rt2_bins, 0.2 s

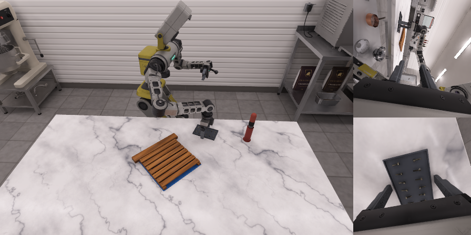R 439 -328 13, 0 0 -100, 12 99 0, 110. L 309 142 140, 0 -100 1, 0 1 100, 40. Base. Camera 585 -1324 987, -25 72 -65, 95 31 -1

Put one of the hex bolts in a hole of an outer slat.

0 128 128 140 128 128 124 65 128 128 128 128 128 128 162 128 128 128
